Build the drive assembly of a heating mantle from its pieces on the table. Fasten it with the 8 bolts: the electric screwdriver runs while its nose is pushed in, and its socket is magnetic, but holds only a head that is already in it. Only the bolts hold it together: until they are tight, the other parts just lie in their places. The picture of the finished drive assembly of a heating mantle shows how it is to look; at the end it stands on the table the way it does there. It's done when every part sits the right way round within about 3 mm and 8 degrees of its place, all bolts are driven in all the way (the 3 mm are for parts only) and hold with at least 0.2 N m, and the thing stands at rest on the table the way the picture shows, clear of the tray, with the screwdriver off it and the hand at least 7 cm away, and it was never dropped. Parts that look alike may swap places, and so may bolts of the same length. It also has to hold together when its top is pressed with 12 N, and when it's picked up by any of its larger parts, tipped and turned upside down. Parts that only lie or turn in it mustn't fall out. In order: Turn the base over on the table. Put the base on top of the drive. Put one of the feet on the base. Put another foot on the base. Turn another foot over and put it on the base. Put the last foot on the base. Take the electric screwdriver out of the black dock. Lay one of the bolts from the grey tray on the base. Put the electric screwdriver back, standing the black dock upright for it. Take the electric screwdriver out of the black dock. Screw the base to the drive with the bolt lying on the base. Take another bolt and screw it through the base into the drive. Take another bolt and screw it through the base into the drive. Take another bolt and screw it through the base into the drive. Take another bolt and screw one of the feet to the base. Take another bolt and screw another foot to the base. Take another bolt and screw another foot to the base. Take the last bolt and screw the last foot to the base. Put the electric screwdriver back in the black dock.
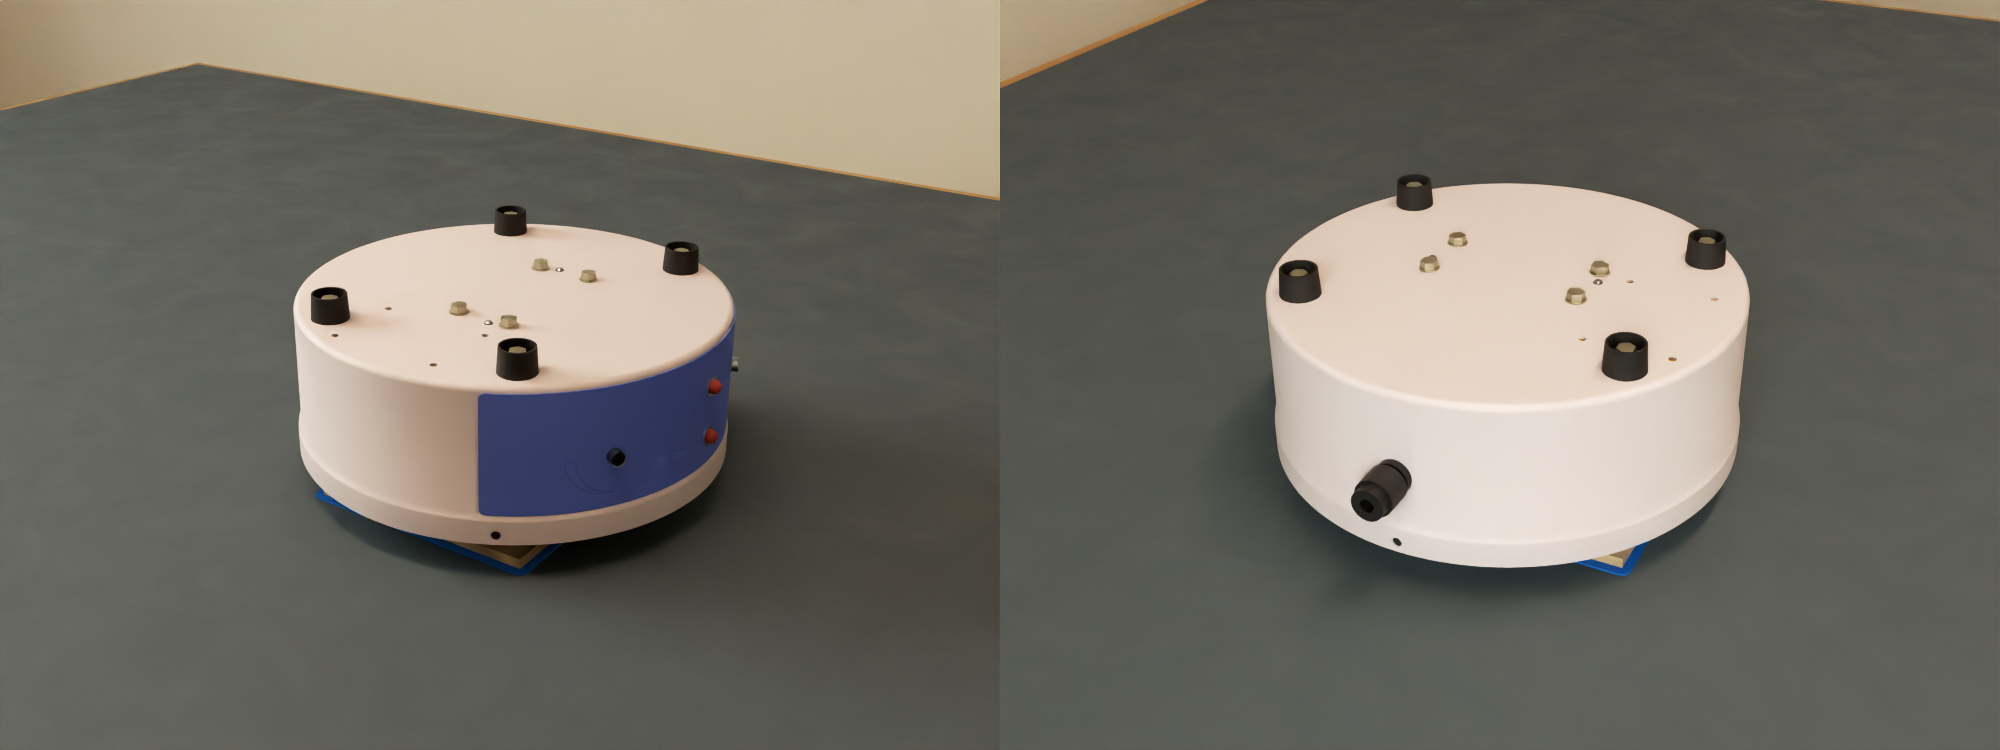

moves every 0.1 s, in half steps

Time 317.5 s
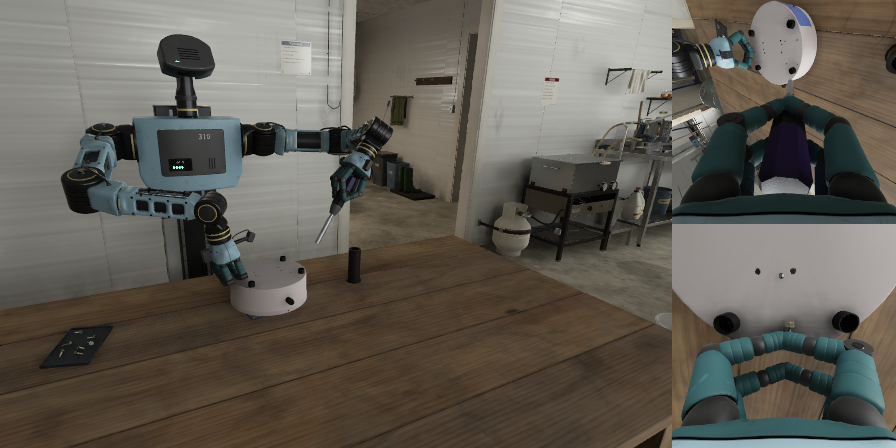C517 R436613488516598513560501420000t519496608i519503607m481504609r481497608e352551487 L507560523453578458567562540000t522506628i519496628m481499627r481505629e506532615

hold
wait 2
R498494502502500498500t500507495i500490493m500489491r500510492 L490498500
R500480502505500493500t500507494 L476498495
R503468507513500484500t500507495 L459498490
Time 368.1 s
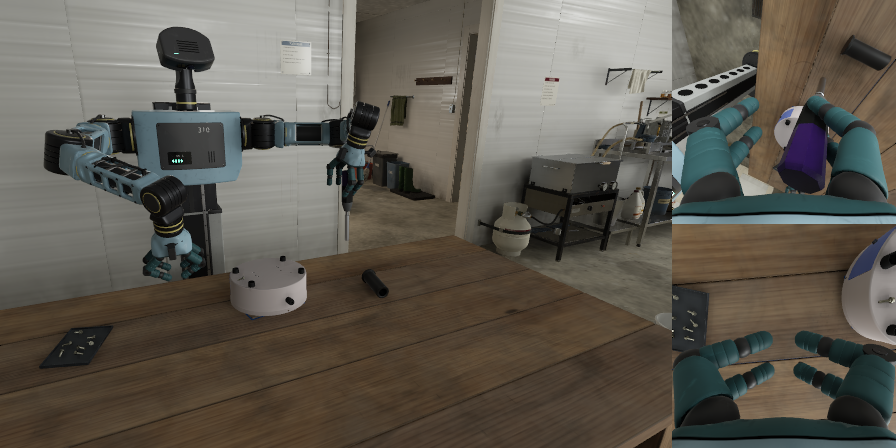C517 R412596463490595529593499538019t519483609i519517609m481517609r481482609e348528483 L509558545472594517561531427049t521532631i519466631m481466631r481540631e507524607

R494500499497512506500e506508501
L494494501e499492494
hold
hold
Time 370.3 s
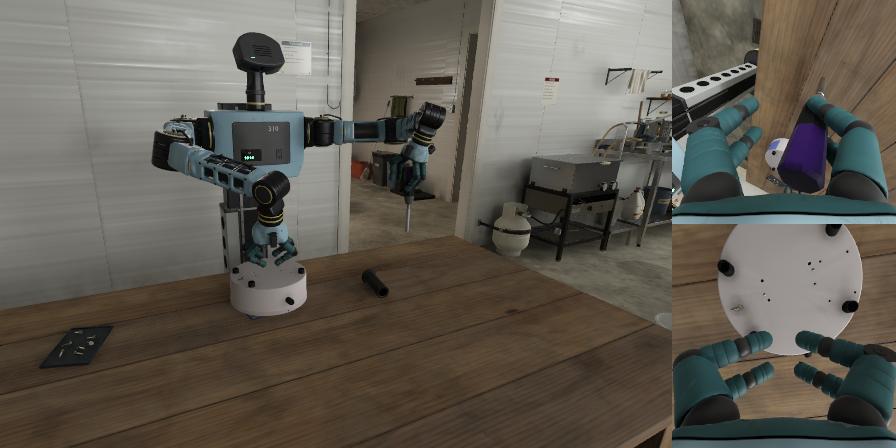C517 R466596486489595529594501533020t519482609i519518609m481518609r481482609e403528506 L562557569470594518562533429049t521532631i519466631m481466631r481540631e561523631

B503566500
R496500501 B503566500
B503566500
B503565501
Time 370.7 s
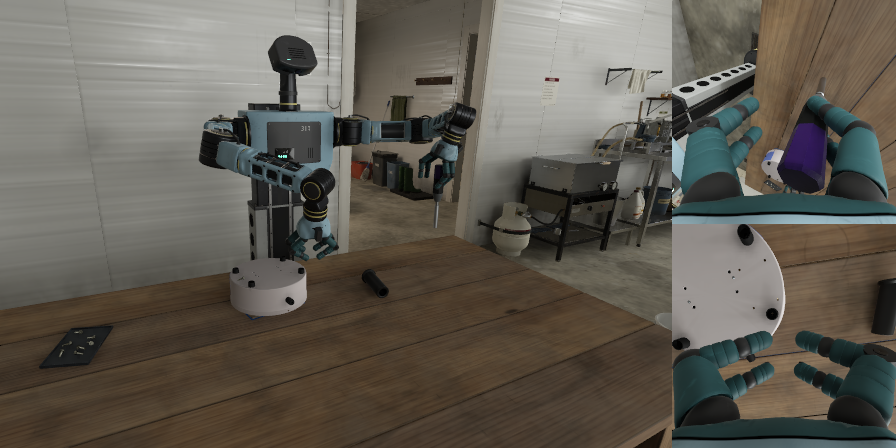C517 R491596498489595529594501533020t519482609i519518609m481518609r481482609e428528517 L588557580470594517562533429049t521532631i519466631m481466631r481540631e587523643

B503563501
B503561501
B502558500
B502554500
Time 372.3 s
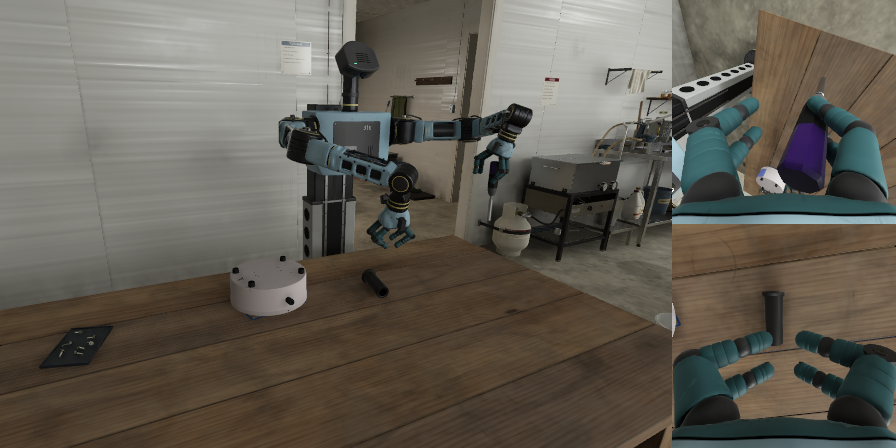C517 R543596521489595529594501534020t519482609i519518609m481518609r481482609e480528540 L639557603470594517563533429049t521532631i519466631m481466631r481540631e639523666

hold
hold
hold
hold
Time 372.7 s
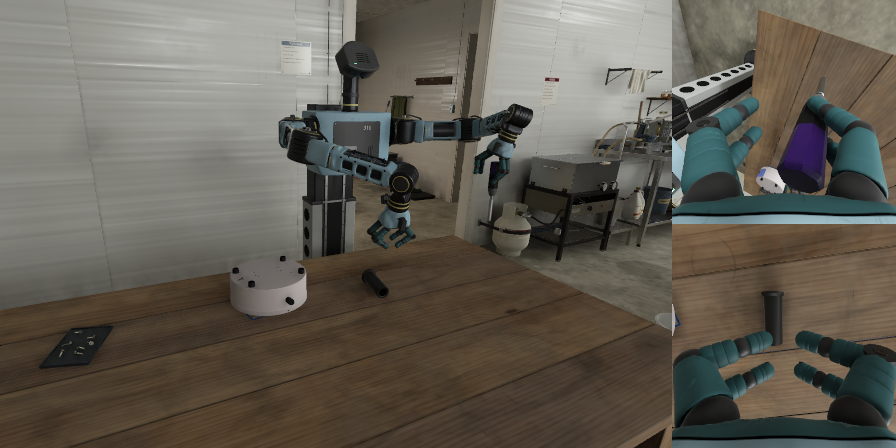C517 R544596521488595529594501534020t519482609i519518609m481518609r481482609e480528540 L640557603470594517563533429049t521532631i519466631m481466631r481540631e639523666

hold
hold
hold
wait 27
Rt500498502i500501502m500501502r500499502
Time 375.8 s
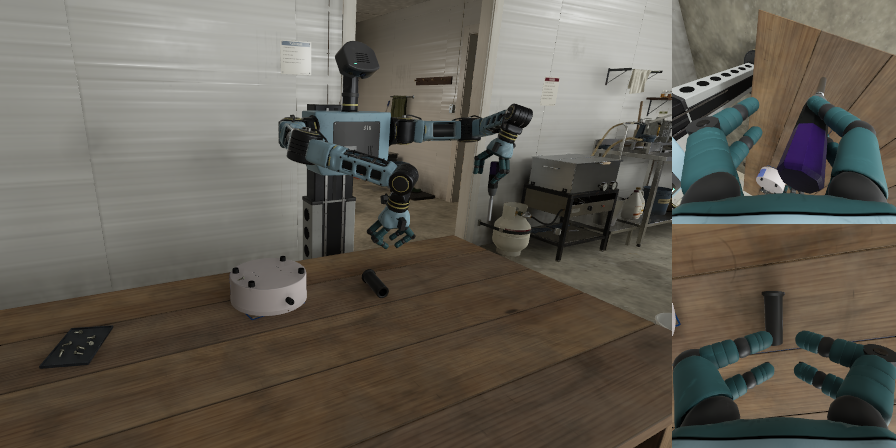C517 R543596521488595529594501534020t519482609i519518609m481518609r481482609e480528540 L640557603470594517563533429049t521532631i519466631m481466631r481540631e639523666

Rt500490512i500510512m500510512r500490512
Rt500474520i500527521m500527521r500473521
Rt500459519i500539520m500538520r500462520
Rt500465510i500534512m500534512r500466512
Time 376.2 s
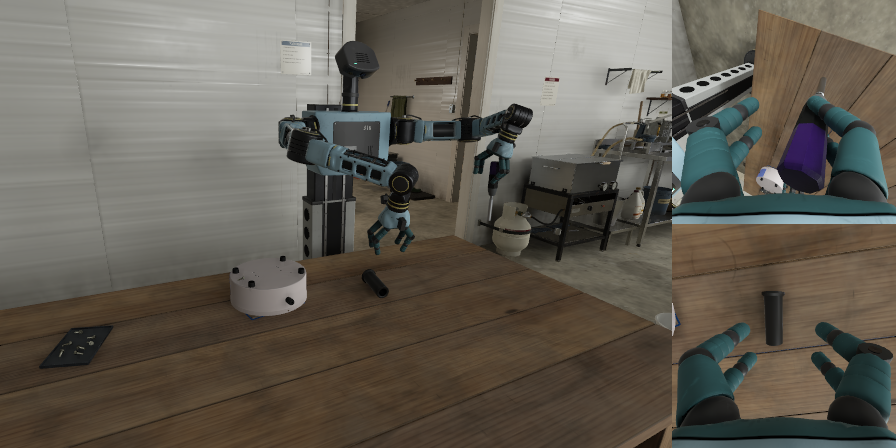C517 R543596521488595529594501534082t519449631i519547631m481546631r481454631e480528540 L640557603470594517563533429049t521532631i519466631m481466631r481540631e639523666

Ri500526503m500526503r500474503
Rt500491499i500514499
Rr500493499
hold
Rt500499500
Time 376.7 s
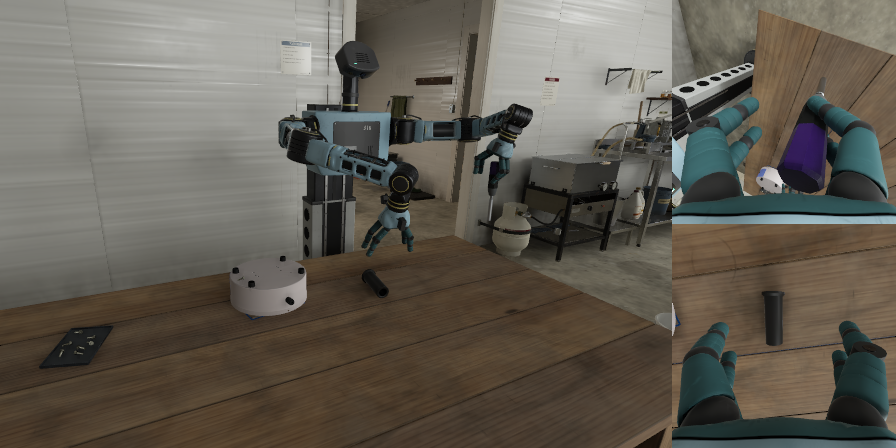C517 R543596521488595529594501534112t519434631i519566631m481566631r481435631e480528540 L640557603470594517563533429049t521532631i519466631m481466631r481540631e639523666

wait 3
R496500501t500505500i500495500m500495500r500504500
R492512498t500506502i500492503m500492503r500508503
R488530498t500513504i500480505m500480505r500520505
R485552495t500520504i500468504m500468504r500532504
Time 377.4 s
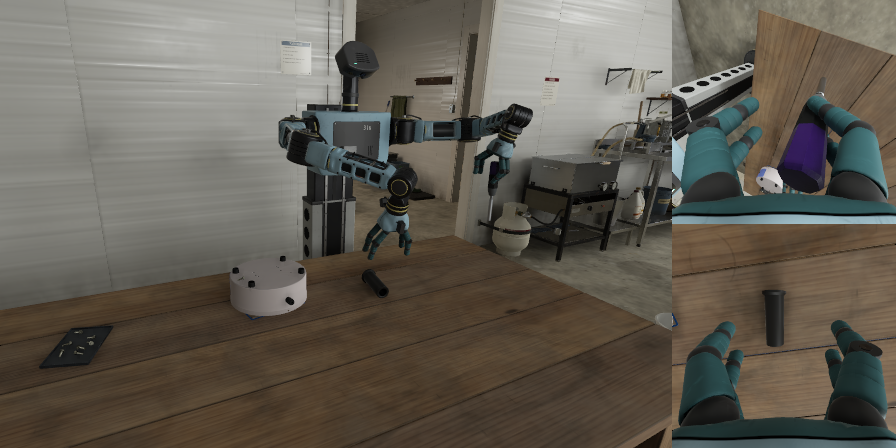C517 R542600520488595529594501534094t519443634i519554635m481554635r481446635e480529540 L640557603470594517563533429049t521532631i519466631m481466631r481540631e639523666

R481566492t500522502i500466501m500466501r500534501
R480576490i500474499m500474499r500526499
R478576490t500511498i500483496m500483496r500516496
R481572492t500500496i500511496m500511496r500489496
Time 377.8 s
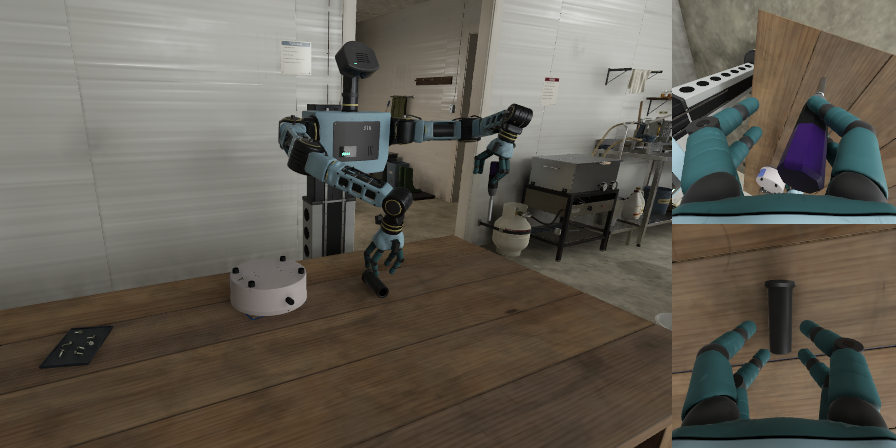C517 R540611518488595529594501534046t519463635i519525635m481525635r481475635e481535541 L640557603470594517563533429049t521532631i519466631m481466631r481540631e639523666

R484568497t500499496i500514496m500514496r500486496
R488562500
R491558502t500502499i500504498m500504498r500497498
R496546501t500502500
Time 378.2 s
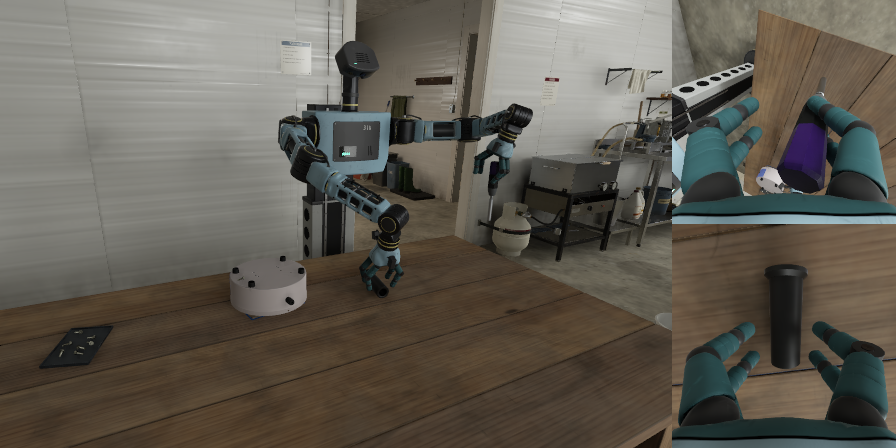C517 R538624518488595529594501534058t519463631i519537631m481537631r481463631e483541543 L640557603470594517563533429049t521532631i519466631m481466631r481540631e639523666

R496536501i500499500m500499500r500501500
R496520501
hold
hold
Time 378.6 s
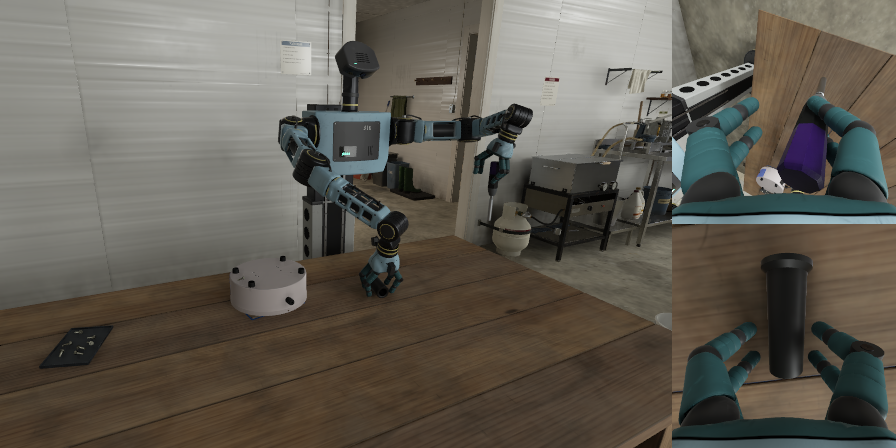C517 R538628518488595529594501534057t519464631i519536631m481536631r481464631e485544544 L640557603470594517563533429049t521532631i519466631m481466631r481540631e639523666

hold
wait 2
Rt500505500i500495500m500495500r500505500
hold
Rt500505500i500495500m500495500r500505500
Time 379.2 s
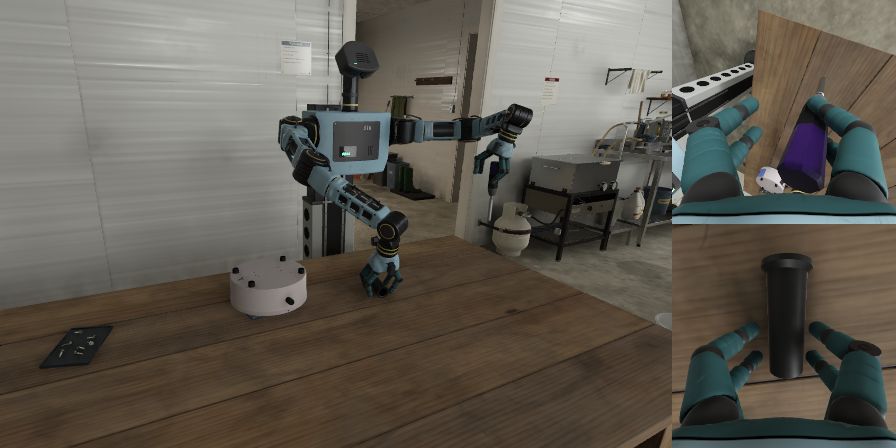C517 R538628518488595529594501534049t519468631i519533631m481533631r481467631e485544544 L640557603470594517563533429049t521532631i519466631m481466631r481540631e639523666

Rt500505500i500495500m500495500r500505500
Rt500505500i500495500m500495500r500505500
Rt500505500i500495500m500495500r500505500
Rt500505500i500499500m500495500r500505500
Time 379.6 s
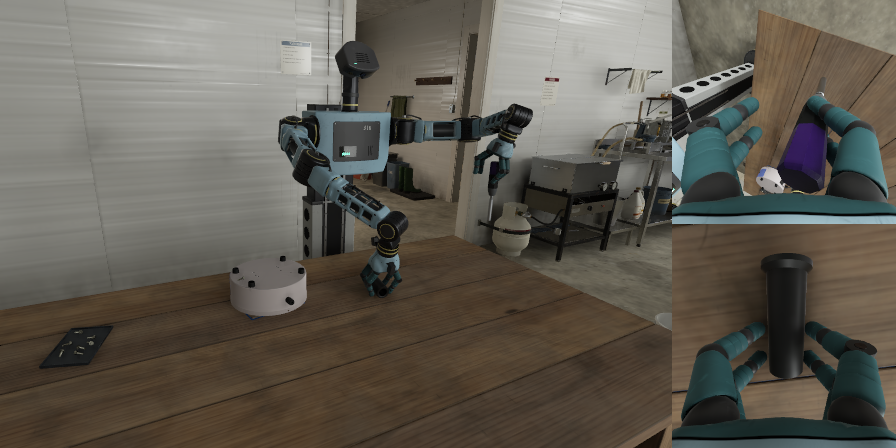C517 R538628518489595529594501534040t519473631i519529631m481529631r481472631e485544544 L640557603470594517563533429049t521532631i519466631m481466631r481540631e639523666

Rt500505500i500501500m500495500r500505500
Rt500505500i500501500m500500499r500505500
Rt500499500m500501500r500505500
Rt500499500r500505500
Rt500503499i500496499m500495499r500504499
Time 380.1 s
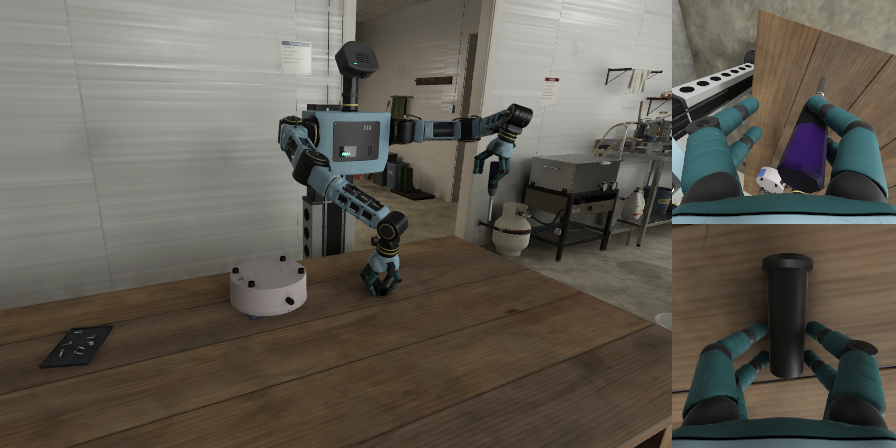C517 R538628518488595529594501534039t519475631i519530631m481529631r481477631e485544544 L639557603470594517563533429049t521532631i519466631m481466631r481540631e639523666

Rt500514496i500482496m500481495r500517494
R498478500t500522492i500469489m500468488r500529486
Rt500524490i500464485m500464484r500534482
Rr500534482
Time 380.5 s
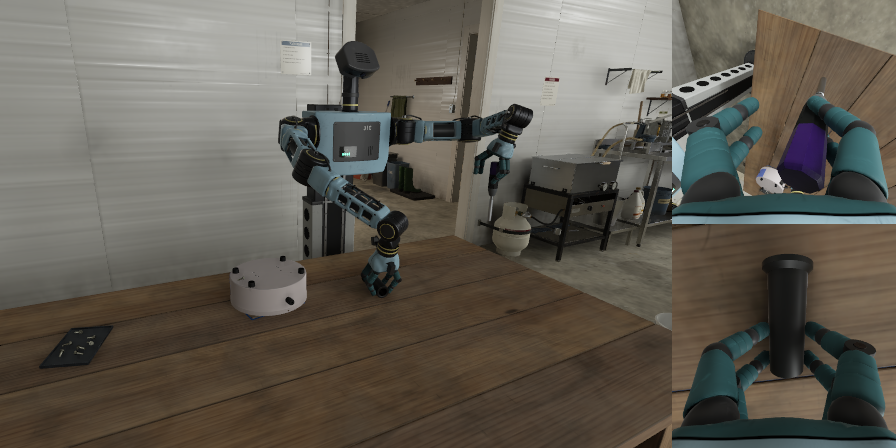C517 R538628518488595529594501534032t519479630i519527631m481527631r481479631e484544544 L640558603470594518563533429049t521532631i519466631m481466631r481540631e639523666

hold
Rr500533483
hold
hold
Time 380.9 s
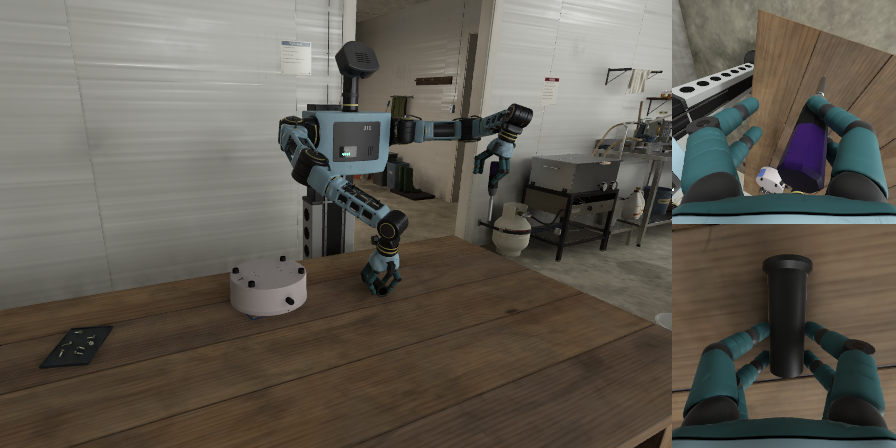C517 R538627518488595529594502534032t519480630i519527631m481527631r481479631e484544544 L640557603470594517563533429049t521532631i519466631m481466631r481540631e639523666

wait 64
R500484500
R500482500494502497500
R502480502493502497500
R502478502493500497500
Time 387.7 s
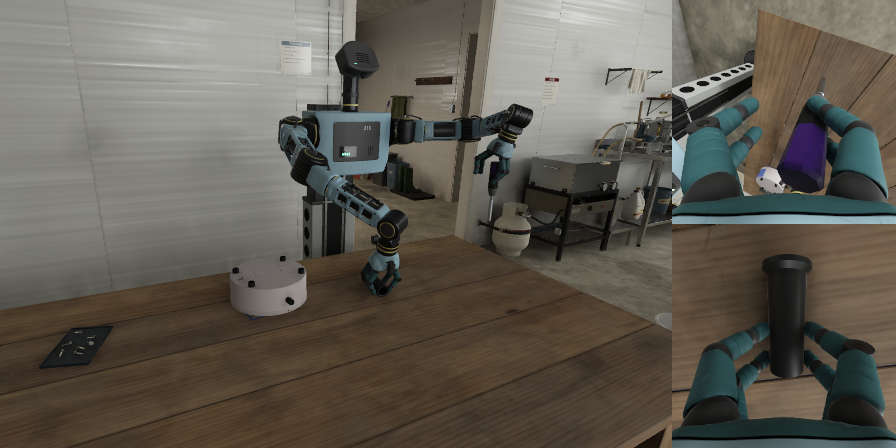C517 R538627518489595528594502533031t519479630i519527631m481527631r481479631e483543543 L640557603470594517563533429049t521532631i519466631m481466631r481540631e639523666

R502478502493500497500
R502478502493500497500
R500478502491502496500
R500478502491502496500
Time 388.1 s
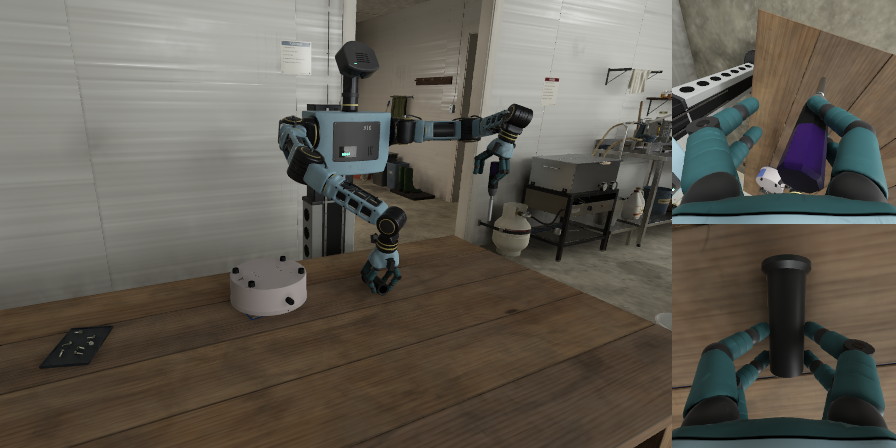C517 R538626518490597524594502534031t519479630i519527631m481527631r481479631e480541542 L640557603470594517563533429049t521532631i519466631m481466631r481540631e639523666

hold
hold
hold
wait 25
R500482500496500497500
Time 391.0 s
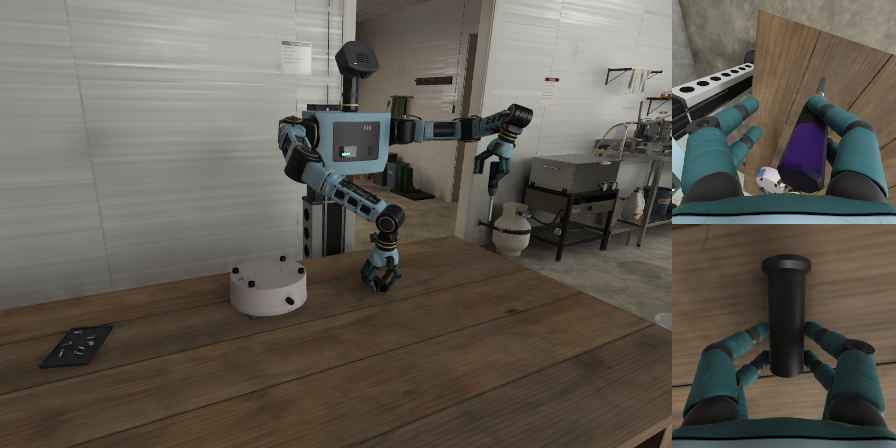C517 R538625518490597522594502533031t519479630i519527631m481527631r481479631e479541542 L640557603470594517563533429049t521532631i519466631m481466631r481540631e639523666

R502482500
R502480500493500497500
R504478503491500496500
R503474505487500493500
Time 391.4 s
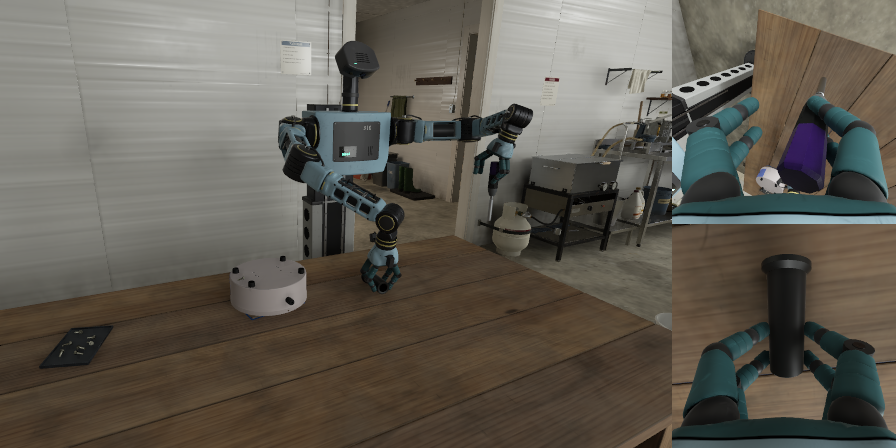C517 R538625519491598519594502534031t519479630i519527631m481527631r481479631e478540541 L640557603470594517563533429049t521532631i519466631m481466631r481540631e639523666

R503470507483498493500
R502470509479496492500
R506470511481488492500
R510472512485480491500
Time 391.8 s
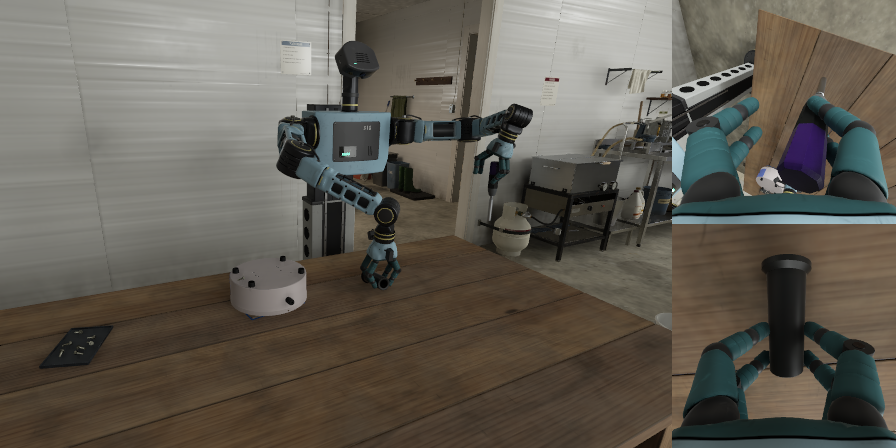C517 R538623520494599509593502537031t519479630i519527631m481527631r481479631e473536540 L639557603470594517563533429049t521532631i519466631m481466631r481540631e639523666

R514476513489472492500
R518478514493468495500
R519478516493464495500
R519480518495462495500
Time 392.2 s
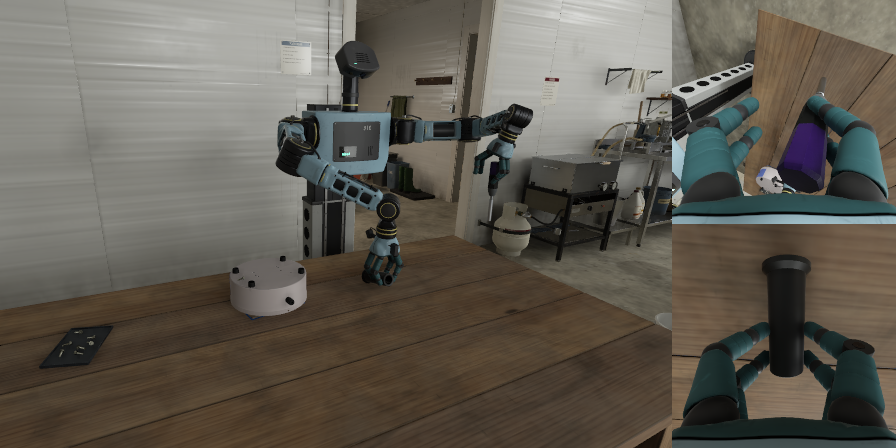C517 R541621522496600504585502552031t519479630i519526631m481526631r481479631e474535540 L640557603470594518563533429049t521532631i519466631m481466631r481540631e639523666

R517482520495462495500
R517484520497462495500
R514486523497464495500
R513486525497462495500
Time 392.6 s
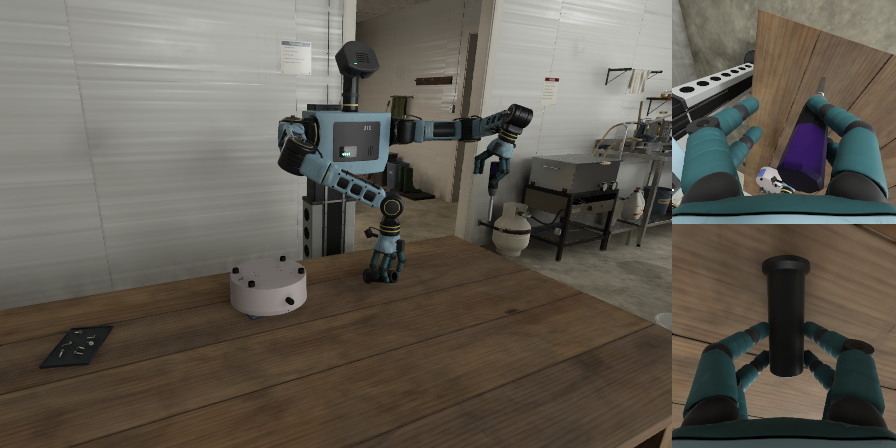C517 R545620525498600500569501573031t519479630i519526631m481526631r481479631e475535540 L640557603470594517563533429049t521532631i519466631m481466631r481540631e639523666

R511484527497462495500i500467486
R509484528497462495500
R507484528497464495500e508498502
R505486527497464493500e506500501 Le502500492
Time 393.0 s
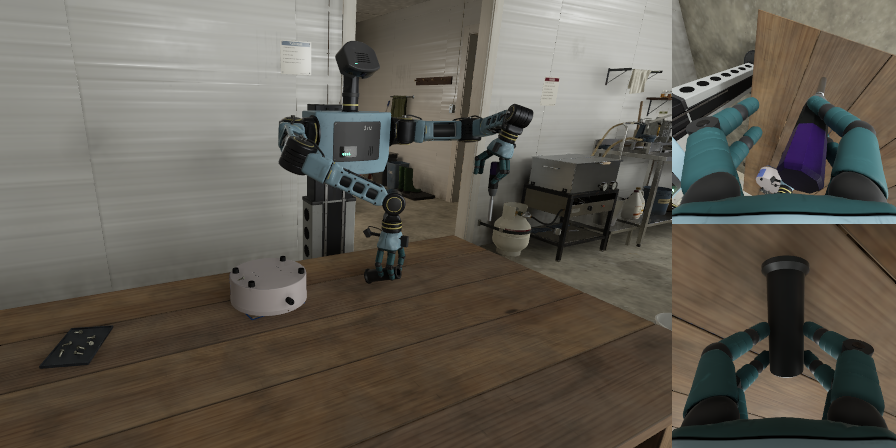C517 R548619528500600498552502585030t519479630i519526631m481526631r481479631e475534540 L640558603470594517563533429049t521532631i519466631m481466631r481540631e639522666

R503486527499464494500e504498501
R501488527499462494500e502500498
R501488527499462494500e500500498
R499488526499462494500e498500498
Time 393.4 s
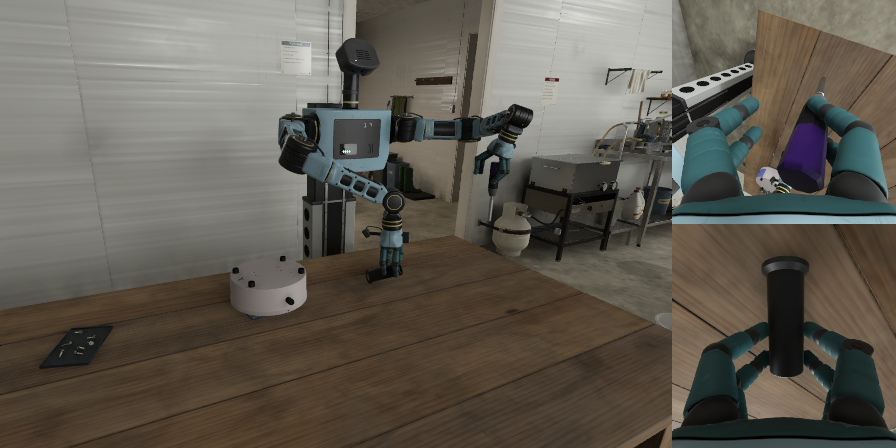C517 R550619533503600497528502596030t519479630i519526631m481526631r481479631e475534540 L640558603470594518563533429049t521532631i519466631m481466631r481540631e639523666

R497488528500464492500e496500497
R493488527500464492500e494500497
R491486527500464492500e491500496
R487486526502464490500e487500495
